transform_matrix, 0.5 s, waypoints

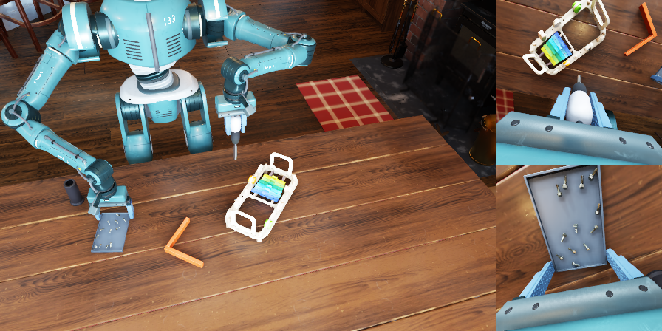R 449 -220 14, 0 -1 -100, -18 -98 0, 97. L 421 197 279, -1 0 -100, 0 -100 0, 34. Base. Camera 1309 -23 1074, -66 20 -72, 26 96 2
right matrix: 0.983 -0.185 0.003 0.449 -0.185 -0.983 -0.006 -0.220 0.004 0.005 -1.000 0.014; gripper: 0.097
left matrix: 1.000 -0.001 -0.006 0.421 -0.001 -1.000 0.001 0.197 -0.006 -0.001 -1.000 0.279; gripper: 0.034
base: 0.000 0.000 0.000

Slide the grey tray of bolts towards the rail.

right matrix: 0.986 -0.168 0.001 0.416 -0.168 -0.986 -0.001 -0.187 0.001 0.001 -1.000 0.015; gripper: 0.056
left matrix: 1.000 -0.001 -0.006 0.421 -0.001 -1.000 0.001 0.197 -0.006 -0.001 -1.000 0.280; gripper: 0.000
